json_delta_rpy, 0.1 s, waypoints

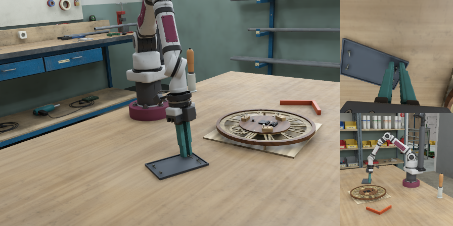R 366 -221 17, 10 -1 -99, 7 100 0, 11. Camera 939 -892 428, -65 69 -31, 74 67 -6

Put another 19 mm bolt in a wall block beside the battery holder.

{"arm": {"position": {"x": 0.0, "y": 0.0, "z": -2.4}, "rotation": {"roll": 0.1, "pitch": 0.0, "yaw": 0.4}}}
